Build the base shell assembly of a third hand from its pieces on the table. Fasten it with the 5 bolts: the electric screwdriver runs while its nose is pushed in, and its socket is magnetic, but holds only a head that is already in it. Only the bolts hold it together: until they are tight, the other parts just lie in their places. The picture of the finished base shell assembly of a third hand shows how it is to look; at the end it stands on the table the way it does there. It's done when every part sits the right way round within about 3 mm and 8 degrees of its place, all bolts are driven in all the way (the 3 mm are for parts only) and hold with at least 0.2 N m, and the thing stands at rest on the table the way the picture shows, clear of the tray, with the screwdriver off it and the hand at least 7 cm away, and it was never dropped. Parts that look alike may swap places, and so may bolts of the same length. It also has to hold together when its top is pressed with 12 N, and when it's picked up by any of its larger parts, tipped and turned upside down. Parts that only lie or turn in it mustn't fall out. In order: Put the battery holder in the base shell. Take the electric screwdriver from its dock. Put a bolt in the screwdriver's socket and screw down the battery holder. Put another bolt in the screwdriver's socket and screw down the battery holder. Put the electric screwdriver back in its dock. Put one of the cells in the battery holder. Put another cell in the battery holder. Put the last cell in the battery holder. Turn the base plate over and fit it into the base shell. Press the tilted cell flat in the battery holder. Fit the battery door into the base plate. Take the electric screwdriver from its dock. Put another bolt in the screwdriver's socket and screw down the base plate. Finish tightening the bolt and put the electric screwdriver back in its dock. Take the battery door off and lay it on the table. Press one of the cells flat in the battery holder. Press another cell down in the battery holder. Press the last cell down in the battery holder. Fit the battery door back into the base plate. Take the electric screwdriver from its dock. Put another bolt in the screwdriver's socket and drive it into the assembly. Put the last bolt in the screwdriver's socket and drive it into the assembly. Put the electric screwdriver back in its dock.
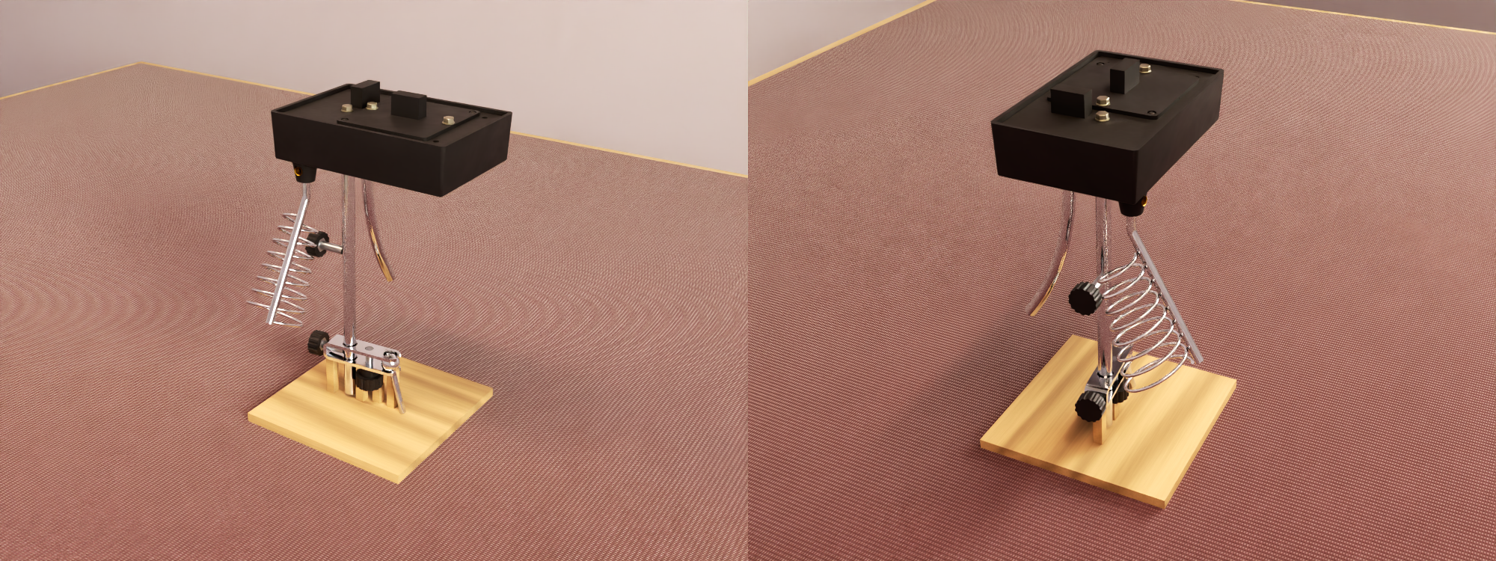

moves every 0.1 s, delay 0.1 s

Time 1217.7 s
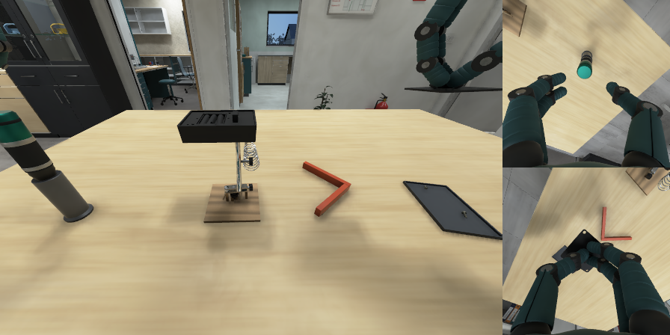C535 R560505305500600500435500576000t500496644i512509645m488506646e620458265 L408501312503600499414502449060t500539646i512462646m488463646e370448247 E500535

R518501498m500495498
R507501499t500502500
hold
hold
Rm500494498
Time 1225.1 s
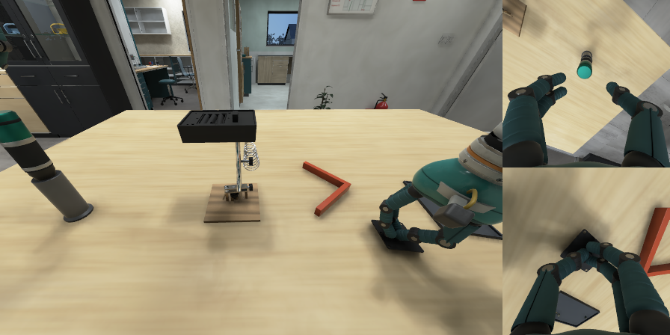C535 R565565295491599513436484575000t500496645i512508645m488505647e630483248 L408501312503600499414502449060t500539646i512462646m488463646e370448248 E500535

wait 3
R500501500
R500503500
R501505500
R501505501
R501504501
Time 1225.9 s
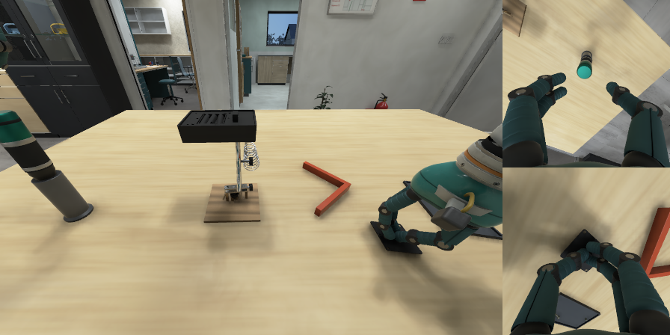C535 R565566295491599514436484575000t500496645i512508645m488505647e629484248 L408501312503600499414502449060t500539646i512462646m488463646e370448248 E500535

hold
hold
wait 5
R500500500
hold
Rt500502499m500495498
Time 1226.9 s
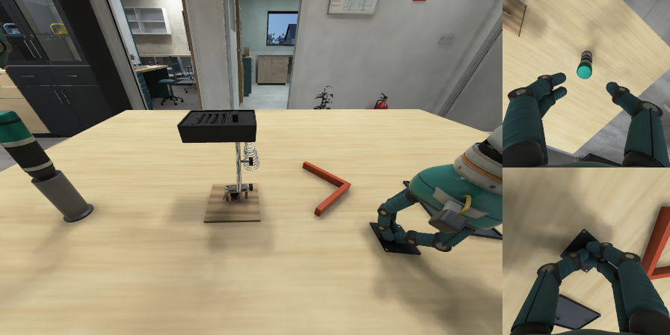C535 R565567295491599514436484575000t500496645i512508645m488505647e629484248 L408501312503600499414502449060t500539646i512462646m488463646e370448248 E500535

R500499500t500501500m500499500
Rt500499500i500501500m500501500
R500499500t500497500i500503500m500503500
R500496501t500496500i500504500m500504500
R499487500t500492500i500506501m500506500
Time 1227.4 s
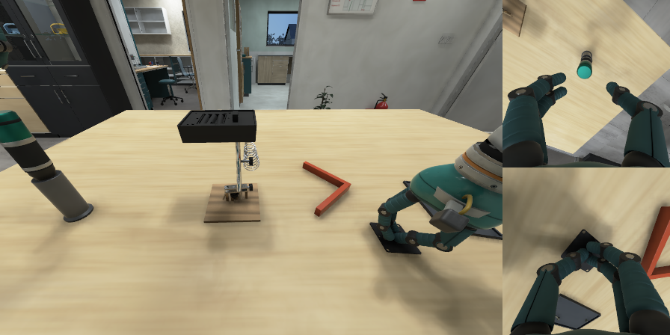C535 R565566295491599514436484575000t500495645i512509645m488507647e629484248 L408501312503600499414502449060t500539646i512462646m488463646e370448248 E500535

R499480500t500488500i500509501m500509500
R500478500t500491500i500506501
R502481500i500502501
R501490500t500498500
Ri500499500
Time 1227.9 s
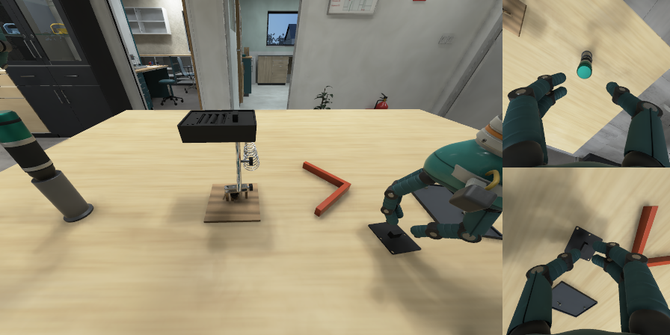C535 R566558295491599514436484575016t500483645i512517646m488516647e631479248 L408501312503600499414502449060t500539646i512462646m488463646e370448248 E500535

R500500500
hold
Ri500501500
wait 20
Rt500499500m500501500
Rt500490504i500509503m500510503
Rt500474506i500527505m500528505
Rt500457503i500546502m500541502
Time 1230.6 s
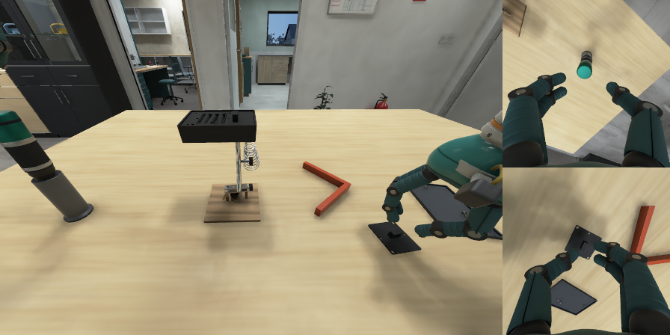C535 R566556295491599514436484575028t500477647i512521648m488522649e631478248 L408501312503600499414502449060t500539646i512462646m488463646e370448248 E500535

Rt500452496i500547497m500543497
Rt500467495i500534495m500533495
Rm500520496
Rt500494498
hold
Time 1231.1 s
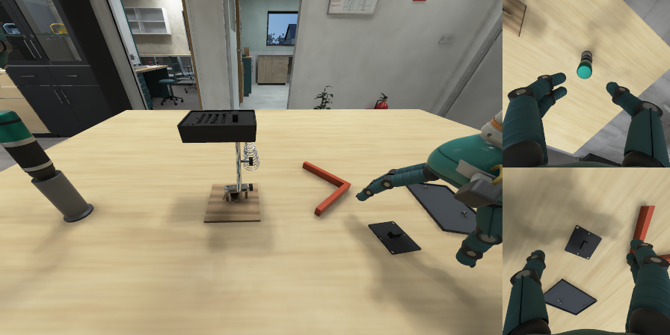C535 R566556295491599514436484575126t500427647i512572647m488571648e631478248 L408501312503600499414502449060t500539646i512462646m488463646e370448248 E500535

hold
hold
hold
hold
R499497500500499500500t500505500i500495500m500495500
R496486502500498499500t500512500i500488500m500488500
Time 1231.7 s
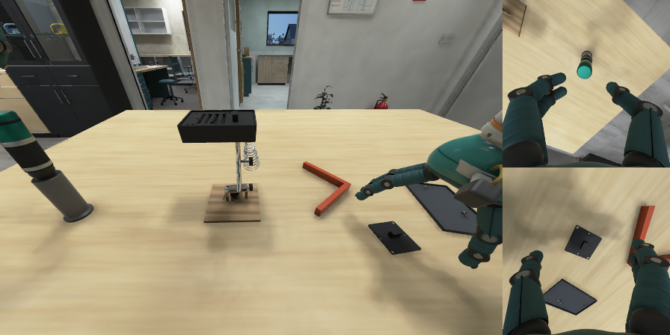C535 R566556295491599513436484575126t500425646i512574647m488574647e631478248 L408501312503600499414502449060t500539646i512462646m488463646e370448248 E500535

R493474504500496499500t500512500
R486464507499492499500t500510499i500490499m500490499
R480457509499488498500t500507499i500490499m500490499
R477454511499487497500t500506500i500489500m500489500
R477454512499487497500t500505500i500488500m500488500
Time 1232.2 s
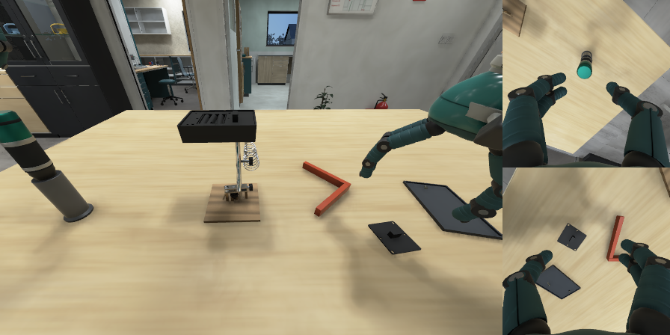C535 R559538299492599512425486565099t500441645i512557647m488556647e628473253 L408501312502600499414502449060t500539646i512462646m488463646e370448248 E500535

R477455512498487497500t500506500i500488498m500488498
R477456512498487497500t500507500i500488495m500488494
R475457511499487497500t500508500i500488489m500487488e476482526
R472459512499487498500t500509499i500487486m500487486
R466467515499486498500t500509496i500489489m500489490
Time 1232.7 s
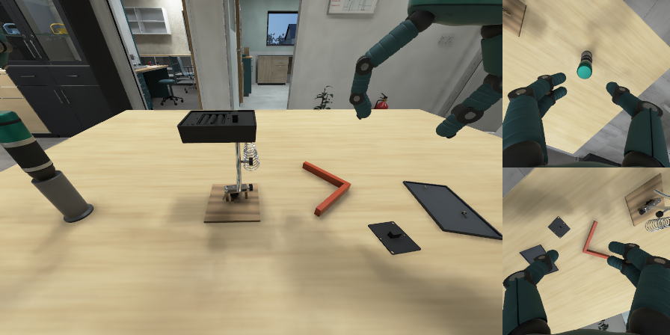C535 R545514305495600508411492544070t500450646i512537639m488536638e617465268 L408501312502600499414502449060t500539646i512462646m488463646e370448247 E500535

R460479518498485497500t500509492i500490494m500490495
R455490521498486497500t500510489i500491498m500491498
R452499522499487498500t500512487i500487499m500487499
R451505522499487499500t500510491i500488499m500489499
R452508521499487499500t500508495i500495500m500495500
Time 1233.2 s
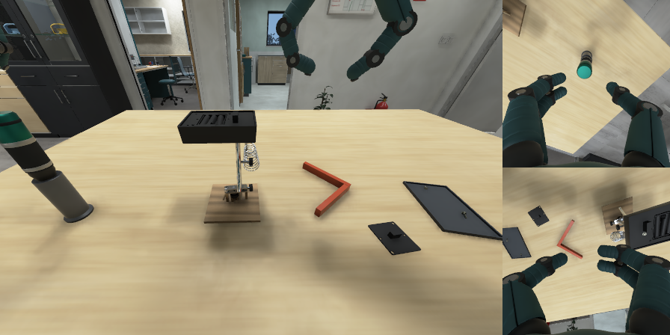C535 R522507316498600503402498519036t500467632i512521631m488520631e594462284 L408502312502600499414501449060t500539646i512462646m488463646e370448247 E500535

R454512521499487499500t500506499i500496500m500496500
R457515520499488499500t500505500
R465513516500490499500t500508500
R476510511501493499500t500507500
R489505506t500506500
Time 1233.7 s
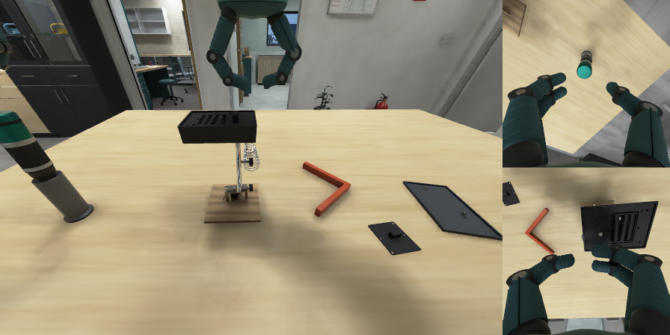C535 R500513326501600500400501498021t500477629i512515631m488515630e567464292 L408502312502600499414502449060t500539646i512462646m488463646e370448247 E500535

R497502502t500505500
R500500500500500501500t500501500i500499500m500499500
Rt500503498i500497499m500497499
Rt500505497i500495498m500495498
hold
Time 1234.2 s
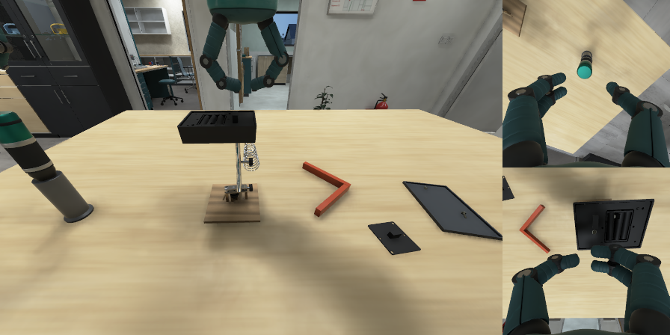C535 R498514327500600500400500496015t500482629i512514630m488514630e563465292 L408502312502600499414502449060t500539646i512462646m488463646e370448247 E500535

Rt500501502i500502501m500502501
hold
Rt500498502
hold
hold
hold
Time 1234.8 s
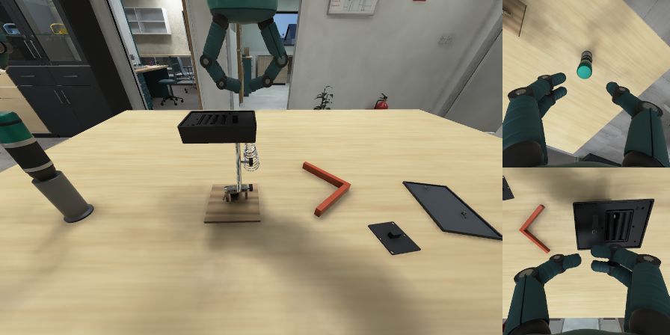C535 R498514327500600500400500496013t500484629i512514631m488514631e564465292 L408502312503600499414502449060t500539646i512462646m488463646e370448247 E500535

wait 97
Rt500498500i500502500m500502500
R493500498t500490500i500510500m500511500e494496501
R483499495t500482501i500519501m500519501
R476498493t500481507i500525512m500525512
R474498493t500476515i500527515m500527515
R474498493t500474514i500527513m500527513
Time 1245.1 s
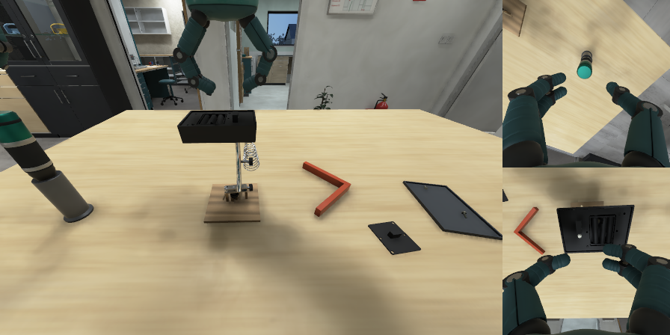C535 R490513324500600500400500496052t500467634i512535638m488535638e558463292 L408501312503600499414502449060t500539646i512462646m488463646e370448248 E500535

R474498492t500471509i500527506m500527506
R473498492t500473503i500521502m500521502
R473499492
R474500492t500490499i500509499m500509499
R475503492
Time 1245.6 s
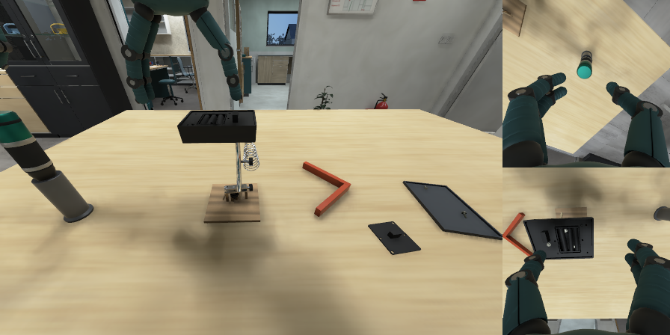C535 R476512320500600500400500496124t500428646i512569647m488569647e545463291 L408501312502600499414502449060t500539646i512462646m488463646e370448248 E500535

R482509494i500503500m500503500
R491514497
R497513499
R499508500
R500505500
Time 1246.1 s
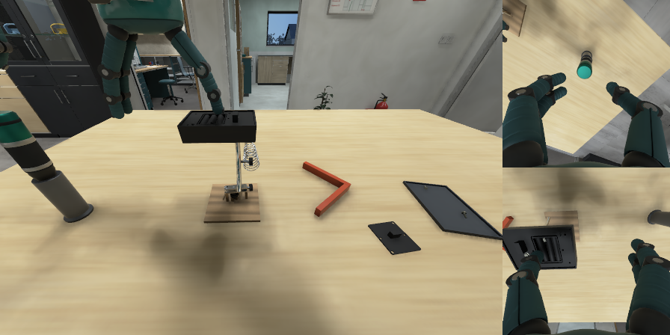C535 R469518318500600500400500496126t500426645i512573647m488573647e538465289 L408501312502600499414502449060t500539646i512462646m488463646e370448248 E500535

R500504500
R500503500
R500502501
hold
hold
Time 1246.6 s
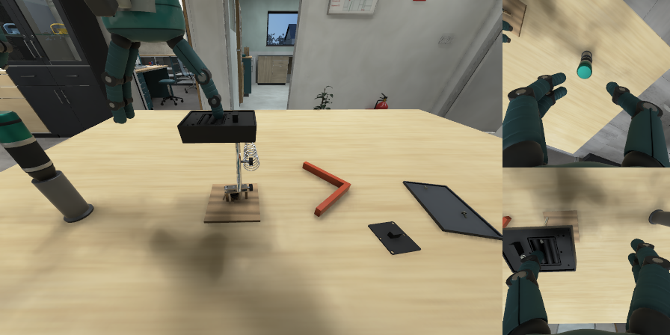C535 R469519318500600500400500496126t500426645i512573647m488573647e538466289 L408501312503600499414502449060t500539646i512462646m488463646e370448247 E500535

R501500500
R503500499
R504500499
R503500500t500500501
hold
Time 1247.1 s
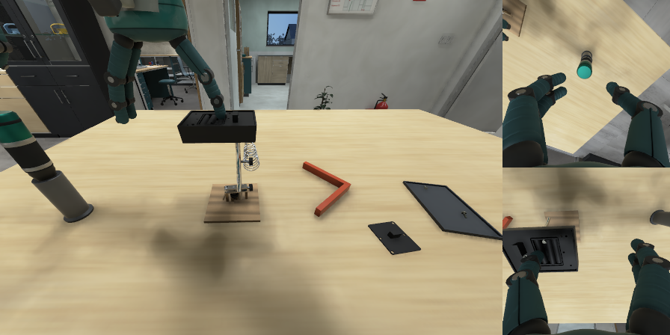C535 R470519318500600500400500496126t500426645i512573647m488573647e539466290 L408501312503600499414502449060t500539646i512462646m488463646e370448248 E500535

R501500500
R500497500
R500492501
R500487501e500489501
R500485502
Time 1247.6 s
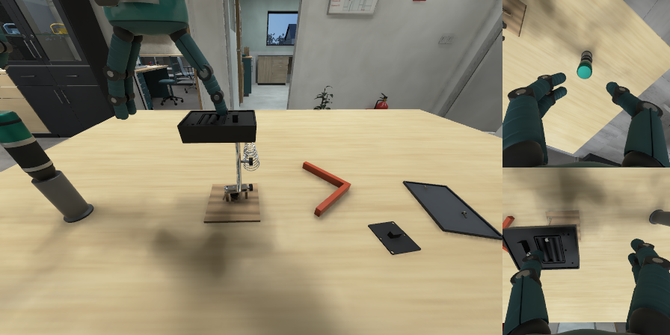C535 R470517318500600500400500496126t500426646i512573647m488573647e539465290 L408501312503600499414502449060t500539646i512462646m488463646e370448247 E500535

R503489507
R508493515
R510498518
R508500515
R504501509
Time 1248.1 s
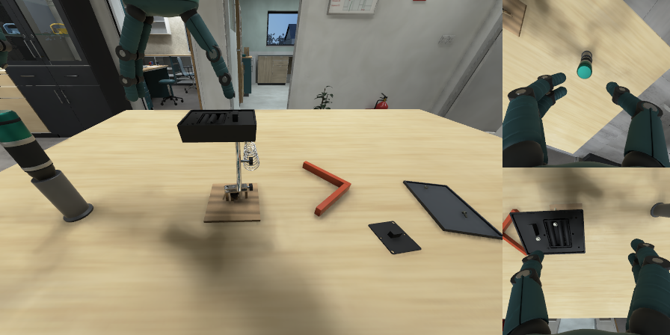C535 R473512324500600500400500496126t500426646i512573647m488573647e539461290 L408501312502600499414502449060t500539646i512462646m488463646e370448248 E500535

hold
hold
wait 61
R499500499
R493500493
R486500487
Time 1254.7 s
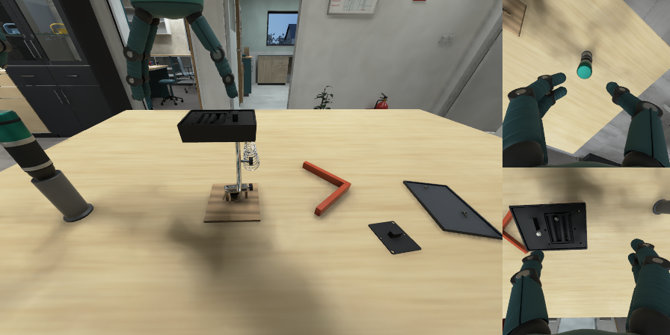C535 R474513326500600500400500496126t500426646i512573647m488573647e539461290 L408501312503600499414502449060t500539646i512462646m488463646e370448248 E500535

R482501484
R482503484
R488509489
R494514495
R499512499
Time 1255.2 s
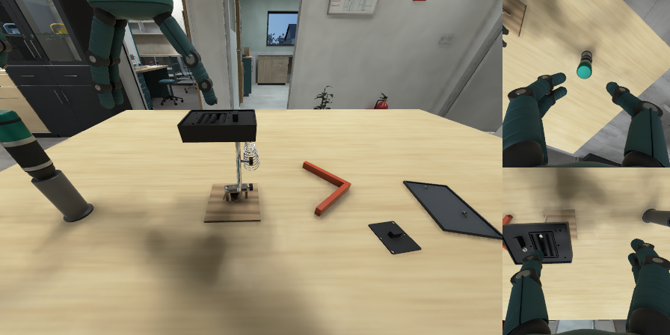C535 R466515319500600501400500496126t500426646i512573647m488573647e534463289 L408501312503600499414502449060t500539646i512462646m488463646e370448248 E500535

R500507500
R500503500
R500502500
R500502500
R500502500
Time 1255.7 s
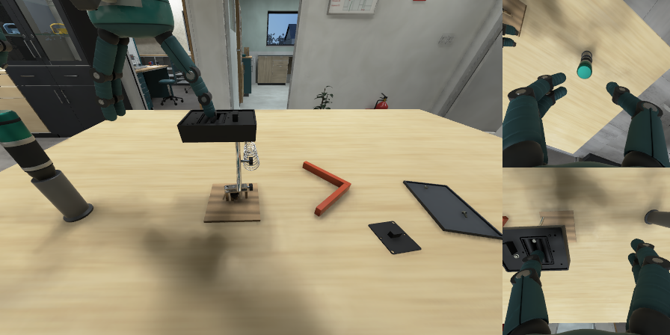C535 R466518318500600500400500496126t500426646i512573647m488573647e534465288 L408501312503600499414502449060t500539646i512462646m488463646e370448248 E500535

hold
R500501500t500500499
R501501500
R503501500
R504500500
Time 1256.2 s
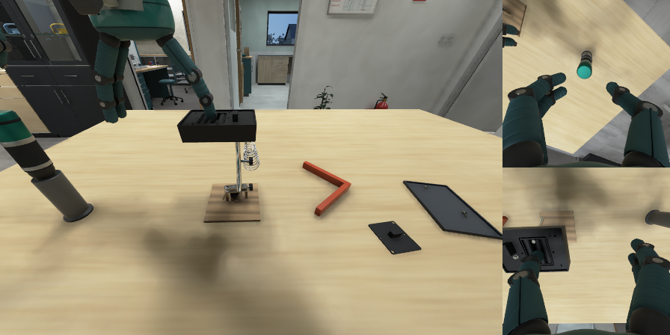C535 R466519318500600500400500496126t500426645i512573647m488573647e534465288 L408501312503600499414502449060t500539646i512462646m488463646e370448248 E500535

R504500501
hold
R501499500
R500496500
R501491500
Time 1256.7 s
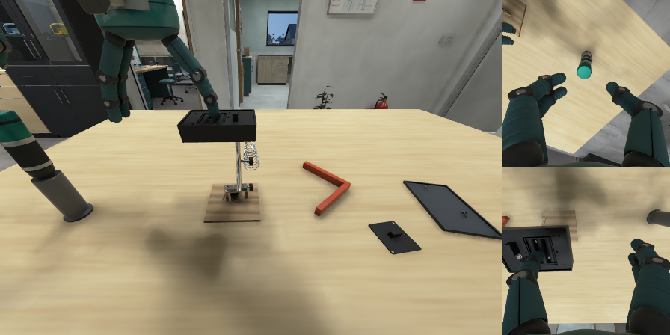C535 R467519318500600500400500496126t500426645i512573647m488573647e536465289 L408501312503600499414502449060t500539646i512462646m488463646e370448248 E500535

R504485501
R508481503
R518487506e517491504
R530496508
R536500510
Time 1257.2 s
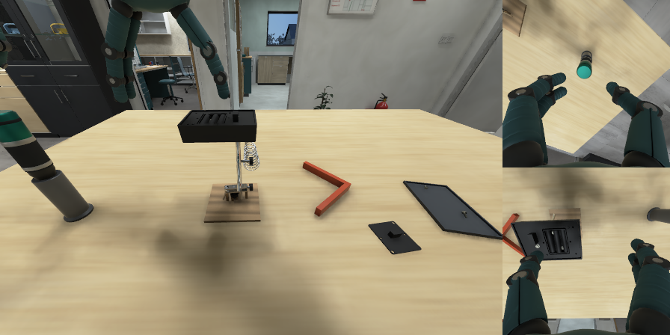C535 R473512320500600501400500496126t500426645i512573647m488573647e540462290 L408501312503600499414502449060t500539646i512462646m488463646e370448248 E500535

R537500510
R536500509
R535501509
R532502508
R526502507
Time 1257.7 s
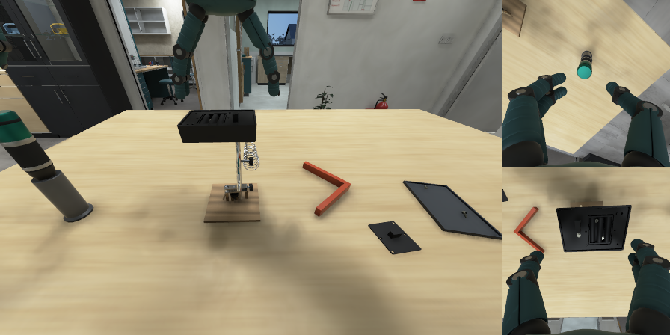C535 R493512325500600501400500496126t500426645i512573647m488573647e558463292 L408501312503600499414502449060t500539646i512462646m488463646e370448248 E500535

R514502504
R504501501
hold
hold
hold
hold
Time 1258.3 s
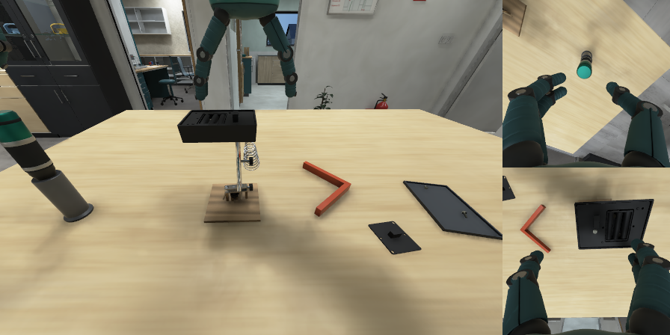C535 R498513327500600500400500496126t500426645i512573647m488573647e564464292 L408501312503600499414502449060t500539646i512462646m488463646e370448248 E500535

hold
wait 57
R497500500
R489499497
R482499494e485495500
R477500493
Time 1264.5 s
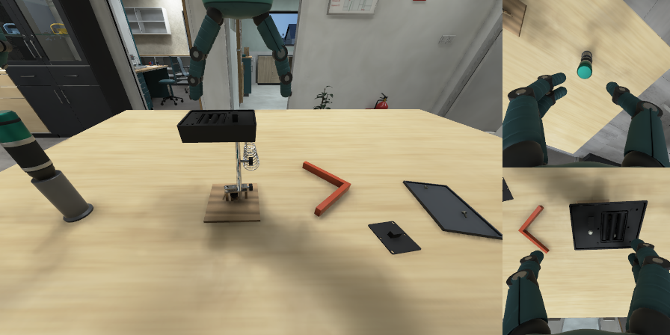C535 R495513326500600500400500496126t500426645i512573647m488573647e562464292 L408501312502600499414502449060t500539646i512462646m488463646e370448248 E500535

R476500494
R475500494500501500500
R475499494
R476500493
R476500492
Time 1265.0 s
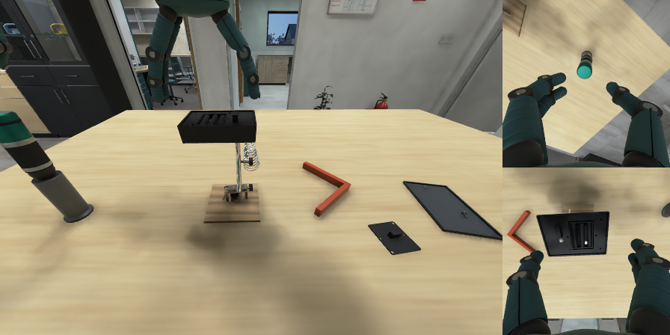C535 R483513323500600500400500497126t500426645i512573647m488573647e551463292 L408501312502600499414502449060t500539646i512462646m488463646e370448248 E500535

R476499493
R476500494
R477503494
R480506494
R488511496
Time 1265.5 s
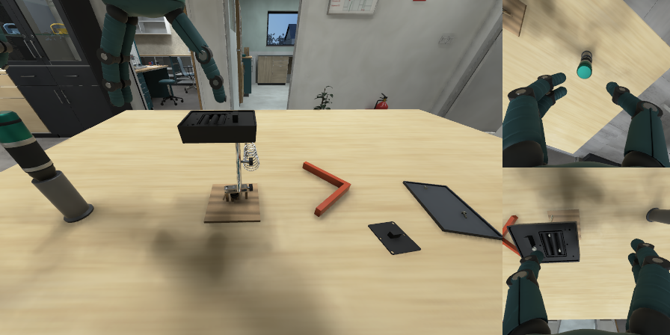C535 R470513319500600500400500497126t500426645i512573647m488573647e538462289 L408501312502600499414502449060t500539646i512462646m488463646e370448248 E500535

R495513498
R498510500
R500506501
R500504500
R500503500
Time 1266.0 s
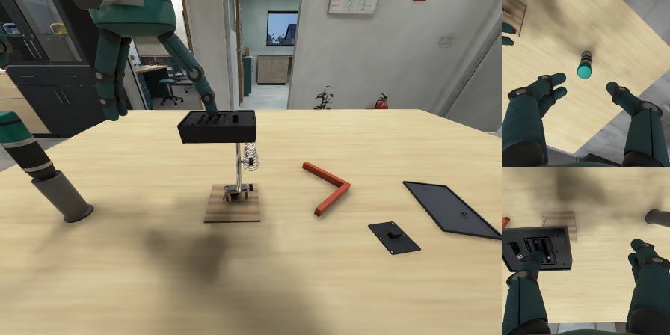C535 R467518318500600500400500497126t500426645i512573647m488573647e535465289 L408501312503600499414502449060t500539646i512462646m488463646e370448248 E500535

R500502500
R501502500
hold
hold
hold
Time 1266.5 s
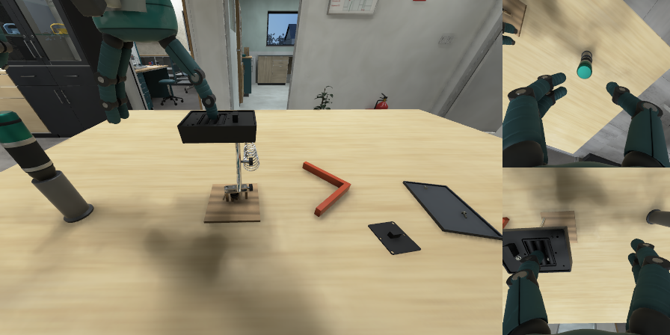C535 R467519318500600501400500497126t500426645i512573647m488573647e535466289 L408501312503600499414502449060t500539646i512462646m488463646e370448247 E500535

R501500500t500500501
hold
R502500501
hold
R500499500t500501500
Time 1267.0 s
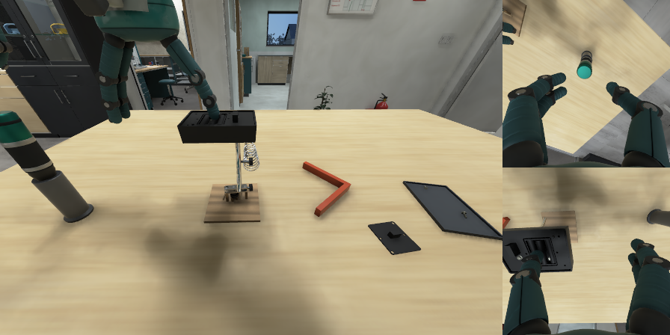C535 R467519318500600501400500497126t500425646i512573647m488573647e536466289 L408501312503600499414502449060t500539646i512462646m488463646e370448248 E500535

R499495500
R500490500
R504484501
R511482503e510487503
R522489506
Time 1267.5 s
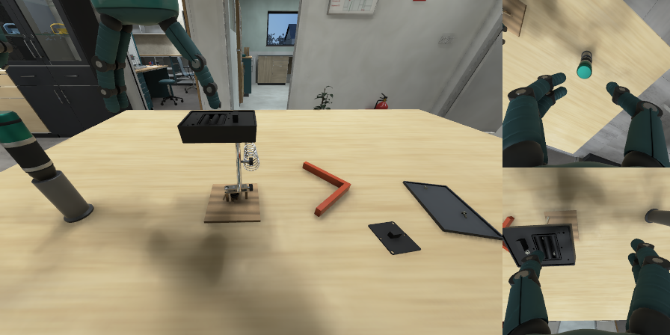C535 R468514318500600501400500497126t500426646i512573647m488573647e536464289 L408501312503600499414502449060t500539646i512462646m488463646e370448248 E500535

R532497509
R536501510
R537500510
R536501510
R534501509
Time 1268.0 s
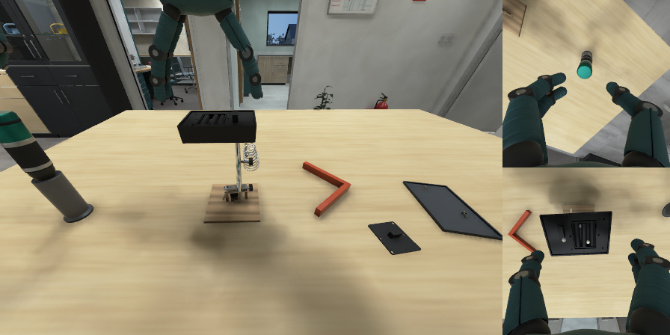C535 R486512323500600501400500497126t500426646i512573647m488573647e552463292 L408501312503600499414502449060t500539646i512462646m488463646e370448247 E500535

R530501508
R523501506
R512500503
hold
hold
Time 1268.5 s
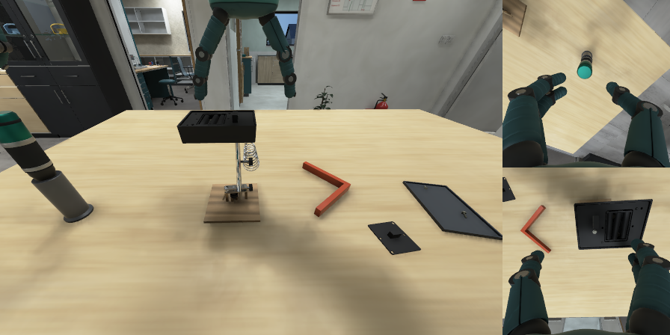C535 R498513326500600500400500497126t500426646i512573647m488573647e564464292 L408501312503600499414502449060t500539646i512462646m488463646e370448247 E500535

hold
hold
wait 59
R496500499
R486500497
R478500495e481496501
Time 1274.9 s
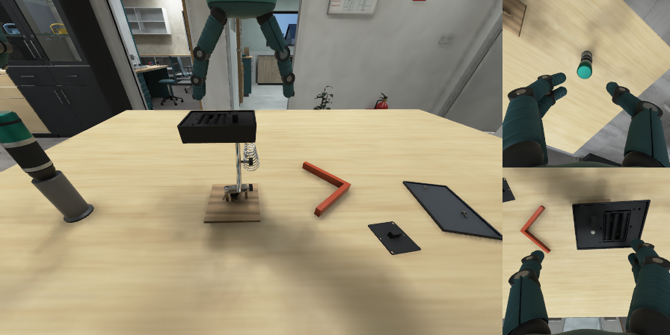C535 R497513326500600500400500497126t500426646i512573647m488573647e563464292 L408501312502600499414502449060t500539646i512462646m488463646e370448248 E500535

R474500493
R473500493
R473499493
R473500493
R472500494
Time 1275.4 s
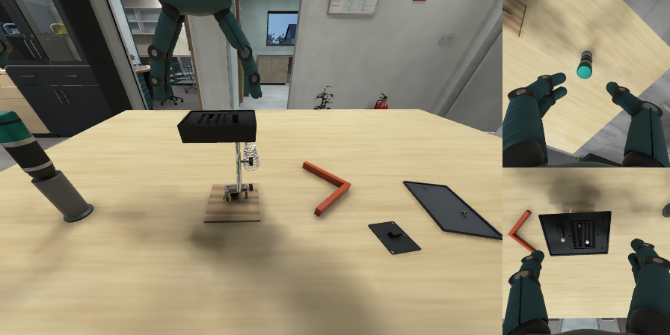C535 R482512322500600500400500497126t500426646i512573647m488573647e551463292 L408501312502600499414502449060t500539646i512462646m488463646e370448248 E500535

R472500494
R473501494
R474501494
R475502494500499500500
R480506494
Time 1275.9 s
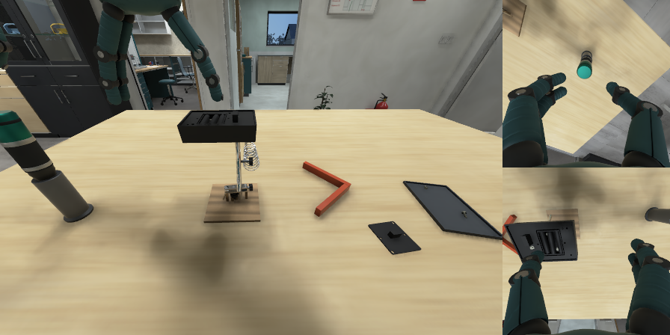C535 R467513319500600500400500497126t500426646i512573647m488573647e537462289 L408501312502600499414502449060t500539646i512462646m488463646e370448248 E500535

R488512496
R495514499
R499510500
R501505500
R501503501
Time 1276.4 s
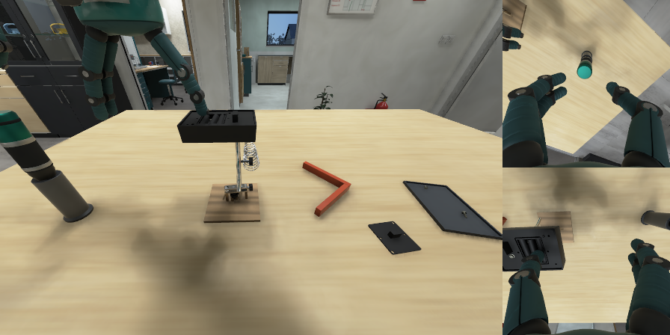C535 R463518318500600500400501496126t500426646i512573647m488573647e531465287 L408501312502600499414502449060t500539646i512462646m488463646e370448248 E500535

R500503501
R500503500
R500502500
hold
hold
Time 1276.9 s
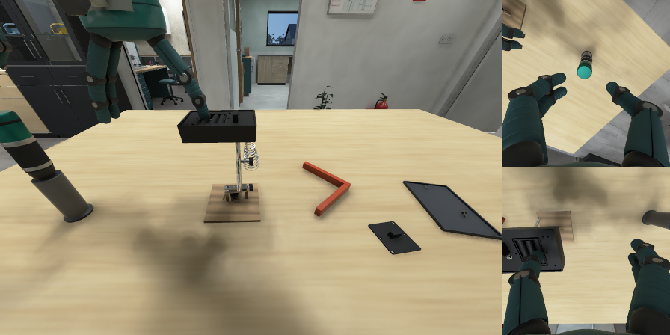C535 R463519318501600500400501496126t500426646i512573647m488573647e531465287 L408501312503600499414502449060t500539646i512462646m488463646e370448248 E500535

R501501500
hold
R501500500
R501500500
hold
